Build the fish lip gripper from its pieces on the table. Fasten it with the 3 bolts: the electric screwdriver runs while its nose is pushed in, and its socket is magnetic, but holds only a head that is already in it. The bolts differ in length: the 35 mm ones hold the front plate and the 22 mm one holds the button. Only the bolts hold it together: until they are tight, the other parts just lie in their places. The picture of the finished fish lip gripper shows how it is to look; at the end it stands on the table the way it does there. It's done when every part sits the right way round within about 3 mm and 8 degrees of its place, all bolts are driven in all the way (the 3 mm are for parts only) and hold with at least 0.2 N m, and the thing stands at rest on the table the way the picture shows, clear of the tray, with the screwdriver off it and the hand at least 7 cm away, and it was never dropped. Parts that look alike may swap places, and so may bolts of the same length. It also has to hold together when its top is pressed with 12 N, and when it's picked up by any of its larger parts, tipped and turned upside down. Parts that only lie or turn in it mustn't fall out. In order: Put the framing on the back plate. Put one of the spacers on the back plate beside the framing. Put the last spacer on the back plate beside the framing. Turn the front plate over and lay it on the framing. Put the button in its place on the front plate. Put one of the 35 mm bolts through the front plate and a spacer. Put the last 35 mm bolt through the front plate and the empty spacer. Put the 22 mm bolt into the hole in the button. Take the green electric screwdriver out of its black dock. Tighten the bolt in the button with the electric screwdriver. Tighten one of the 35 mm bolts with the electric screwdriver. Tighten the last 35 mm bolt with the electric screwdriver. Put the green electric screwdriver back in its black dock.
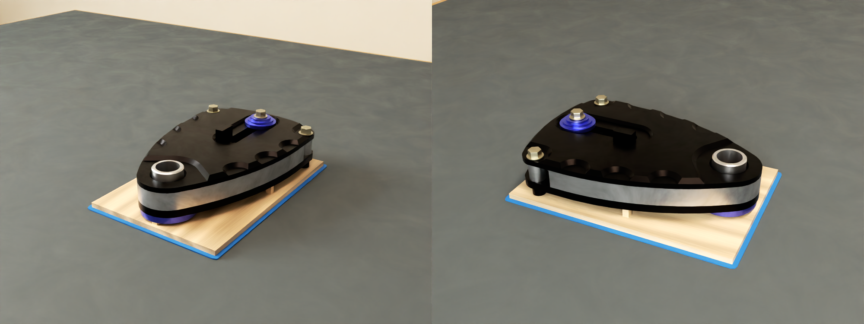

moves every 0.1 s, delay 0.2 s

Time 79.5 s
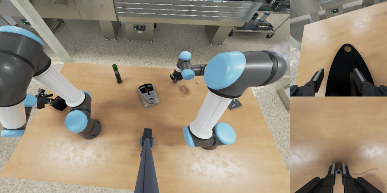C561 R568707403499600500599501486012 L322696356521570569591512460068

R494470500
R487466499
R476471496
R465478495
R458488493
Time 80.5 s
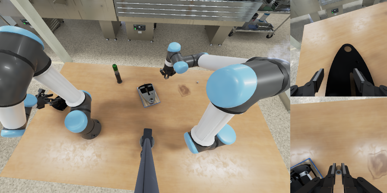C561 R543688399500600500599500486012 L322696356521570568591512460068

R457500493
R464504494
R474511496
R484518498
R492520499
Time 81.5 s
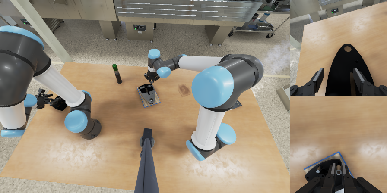C562 R515696392499600500599501485012 L323696356521570568590512459068

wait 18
R500501500500500499500
R499502500501500498500
R499503499
R499504499
R500504500
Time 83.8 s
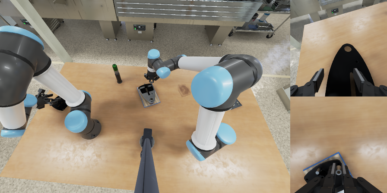C561 R514697394501600501599499486012 L322696356521570569591512460068

R500504500
R500504500
R500505500
R500505500
R500505500
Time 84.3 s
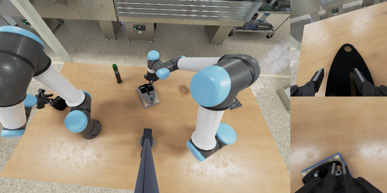C561 R514699394501600501599499486012 L322696356521570569591512460068

R500505500
R500505500
R500504499
hold
R500500500
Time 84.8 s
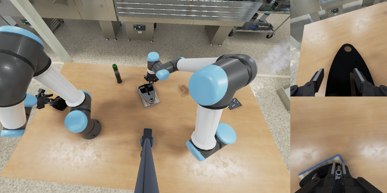C561 R514702394501600501599499486013 L322696356521570569591512460068

hold
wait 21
R501500499
hold
hold
hold
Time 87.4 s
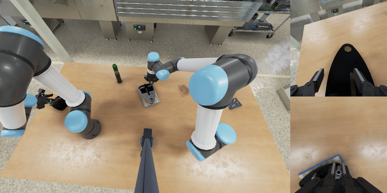C561 R514702394501600501599499486012 L322696356521570569591512460068

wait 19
R500500500500500500514
R500500500500500500508
hold
hold
hold
hold
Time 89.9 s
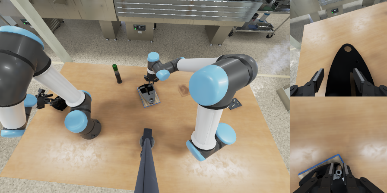C561 R514702394501600501599499486021 L322696356521570569591512460068

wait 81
R500494500
R501483500
R504472500
R509465501500498500500
R520467503500494500509
R535480503499490500500
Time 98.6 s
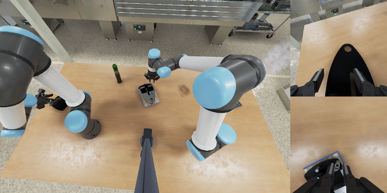C561 R515693394501600501599500486021 L322696356521570569591512460068

R546493502499488500500
R551499503500487500500
R551501504500486500500
R551502504499486499500
R551501504499487499500
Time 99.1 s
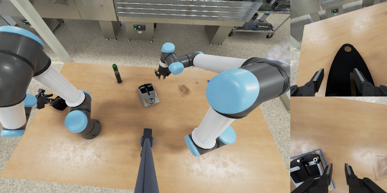C561 R538685396500600501600500507030 L322696356521570569591512460068

R551501503500487499500
R552500503500486499500
R551499504500487499500
R550500505500487500500
R549500505500487500500
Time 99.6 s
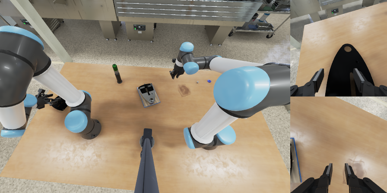C561 R566686398499600501594500533030 L322696356521570569591512460068

R550500504499487499500
R550500503499487499500
R551501503500486499500
R551501504500486499500
R549503504500487499500
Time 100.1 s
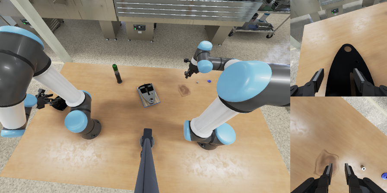C561 R594686400499600501583501556030 L322696356521570569591512460068

R546507504500488499500
R538513502500491499500
R524520501500494499500
R512524501500497499500
R504523501500499499500
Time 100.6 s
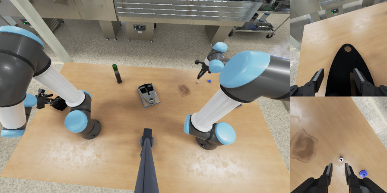C561 R618690401499600501569500572030 L322696356521570569591512460068

R500516500
R499507500
hold
hold
hold
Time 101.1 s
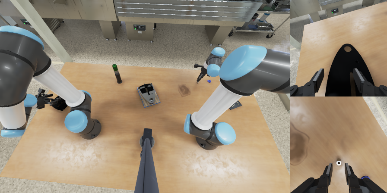C561 R620699402499600501567500574030 L322696356521570568591512460068

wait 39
R500501500
R499506501
R499513501
R499515501
R499514500
R500511500
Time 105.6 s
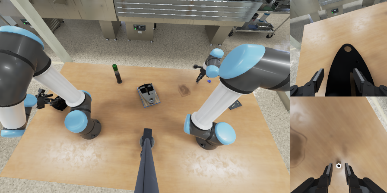C561 R619702402500600500567500574030 L322696356521570568591512460068

R500510499
R500507500
R500502500
hold
hold
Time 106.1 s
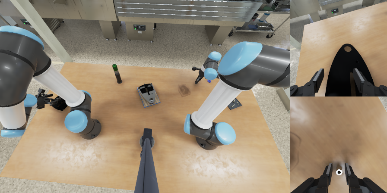C561 R619707402500600500567500574030 L322696356521570568591512460068

R500500500500500500480
hold
hold
R500500500500500500496
hold
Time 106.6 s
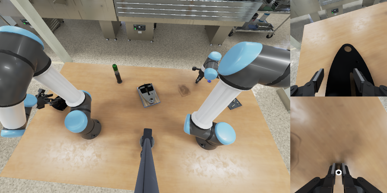C561 R619707402500600501567500574013 L322696356521570569591512460068

R500500500500500500495
hold
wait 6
R500498500
R500489500
R498478500
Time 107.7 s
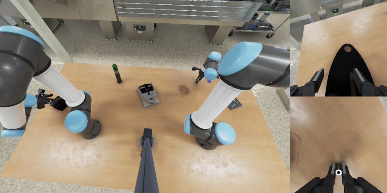C561 R619707402500600501567500574012 L322696356521570569591512460068

R494468500
R487464499
R474469496
R462478494
R455489494
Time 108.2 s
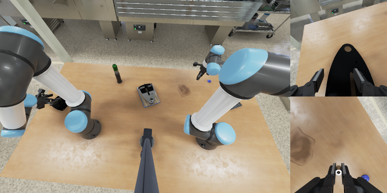C561 R615693402500600501568499574012 L322696356521570569591512460068

R453498494
R452500494
R451499494
R450499493
R451500492
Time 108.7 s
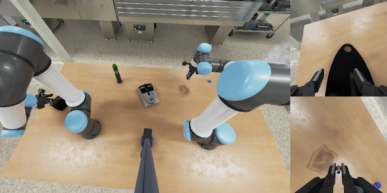C562 R590688395500600500568500573012 L323696356521570568590512459068

R452499493
R452499494
R451499495
R451500494
R452499494
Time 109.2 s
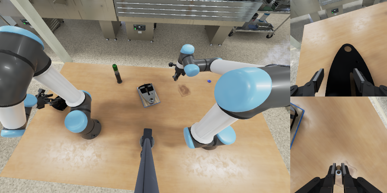C561 R562688394500600500568500574012 L322696356521570568591512460068

R452500493
R452499493
R453498494
R453498494
R453500494
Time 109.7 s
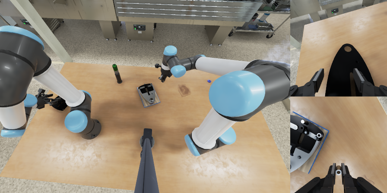C561 R535687390500600500568500574012 L322696356521570568591512460068

R452500494
R453500494
R453500494
R453500494
R454501494
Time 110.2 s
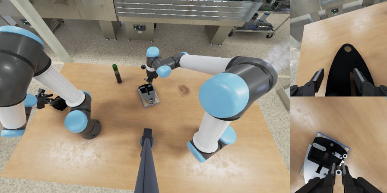C561 R509687387500600500568500574012 L322696356521570568591512460068

R458504495
R469511497
R482518498
R492519499
R498516500
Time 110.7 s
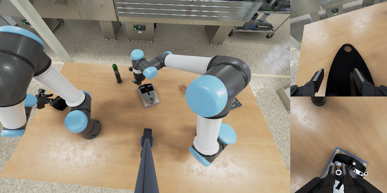C561 R487690384500600500567500574012 L322696356521570568591512460068

R500510500
hold
hold
hold
hold
hold
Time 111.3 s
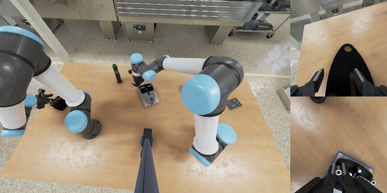C561 R486696384499600500567501574012 L322696356521570569591512460068

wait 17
R500502501
R500504501500500501500
R499505500
R499504499
R500504500
R501505501
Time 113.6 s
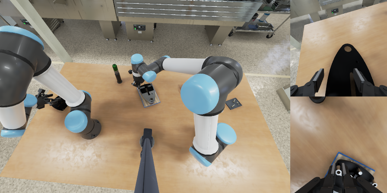C561 R486697384498600500567501574012 L322696356521570569591512460068

R501506500
R500505500
R500505500
R500505500
R500505499
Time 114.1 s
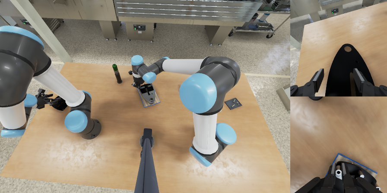C561 R486700384498600500567501574012 L322696356521570569591512460068

R500504499
R500503500
hold
R500500500
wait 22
R500500500500500500514
R500500500500500500508
hold
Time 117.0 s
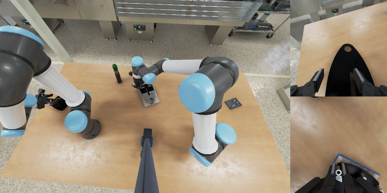C561 R486702384498600500567501574012 L322696356521570569591512460068

hold
hold
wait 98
L500506500
L500513500
L500515501
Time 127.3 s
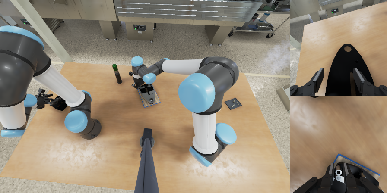C561 R486702384498600500567501574021 L322696356521570569591512460068

L500513501500500501500
L500511500
L500509500
L500506501
hold
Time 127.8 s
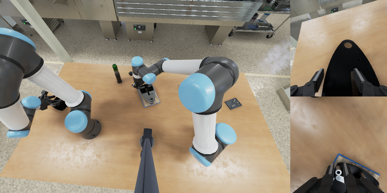C561 R486702384498600500567501574021 L322703356521570569591513460068

hold
L500501500500500500460
L500501500500500500460
L501501500500500500460
L499503502501500501472
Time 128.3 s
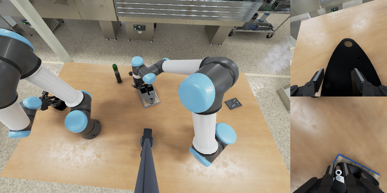C561 R486702384498600500567501574021 L322704356521570568591512460062

hold
L500502500
L500505501
L500504501
L500503501
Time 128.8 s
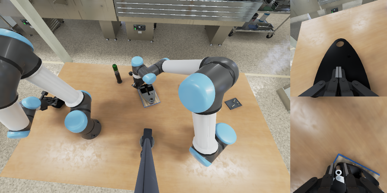C561 R486702384498600500567501574021 L322703356521569569591512460000

hold
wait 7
L500503501499500501540
L500503501499500501540
L501503501500500500540
L502503500500500499529
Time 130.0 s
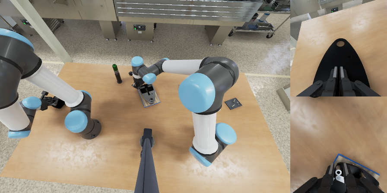C561 R486702384498600500567501574021 L322703356520570569591513460021

hold
hold
L500498501
L500493501
L500489500
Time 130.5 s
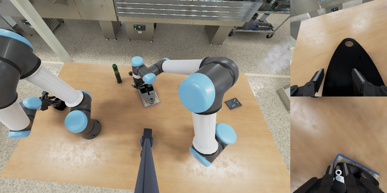C561 R486702384498600500567501574021 L322704356521570568591512460067

L499486500
L499485500
L500486500
L501490499
hold
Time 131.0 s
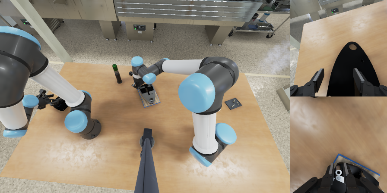C561 R486702384498600500567501574021 L322697356520570568591513460068

hold
hold
hold
hold
hold
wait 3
